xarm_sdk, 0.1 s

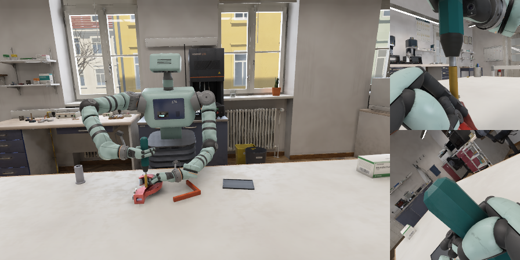R 532 -51 209, -50 87 -4, 86 49 -13, 0, tips 12 44 99, 17 32 101, 4 32 98. L 536 -85 51, -8 -86 -50, -79 36 -50, 0, tips 17 -37 68, 15 -39 104, 5 -37 62. Base. Camera 1517 77 515, -97 5 -22, 6 100 -3
right.set_servo_cartesian([531.5, -51.0, 209.5, -108.2, -82.3, 48.0])
right.set_gripper_position(0)
right.move_thumb(11.8, 43.6, 98.9)
right.move_index(16.7, 32.5, 101.0)
right.move_middle(3.9, 31.6, 97.9)
left.set_servo_cartesian([536.5, -85.3, 50.6, -134.7, -45.0, -150.2])
left.set_gripper_position(0)
left.move_thumb(17.4, -37.3, 67.6)
left.move_index(15.0, -39.4, 104.4)
left.move_middle(5.1, -36.6, 62.5)
base.move(0.0, 0.0, 0.0)

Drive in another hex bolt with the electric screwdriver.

right.set_servo_cartesian([536.5, -52.6, 224.9, -103.2, -82.6, 43.1])
right.set_gripper_position(1)
right.move_thumb(15.2, 60.0, 90.5)
right.move_index(14.7, 17.6, 91.1)
right.move_middle(4.3, 33.9, 99.3)
left.set_servo_cartesian([536.7, -85.5, 50.3, -134.8, -45.0, -150.2])
left.move_thumb(17.3, -37.1, 67.9)
left.move_index(14.9, -39.7, 104.5)
left.move_middle(4.7, -36.6, 62.6)
base.move(0.1, -0.2, 0.0)
